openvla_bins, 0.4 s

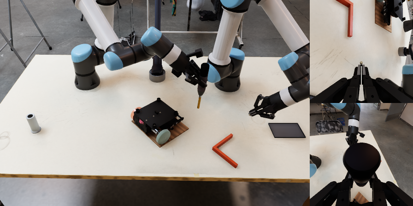R 193 -92 1073, 76 58 30, -19 64 -75, 33. L 463 43 1219, -61 41 67, -51 -86 6, 2. Camera 937, 0 -76 -65

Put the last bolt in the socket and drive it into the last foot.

177 113 133 128 128 128 69 81 121 117 64 139 202 0
